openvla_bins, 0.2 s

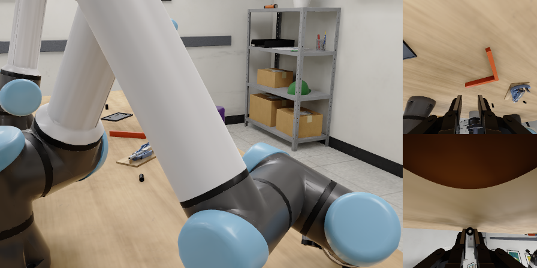R 237 190 681, 23 32 92, -96 -8 27, 12. L -220 -151 1442, -34 92 -20, 79 17 -59, 28. Camera 1163, 0 -96 -29

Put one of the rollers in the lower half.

128 126 128 128 128 128 0 128 128 128 128 128 128 85
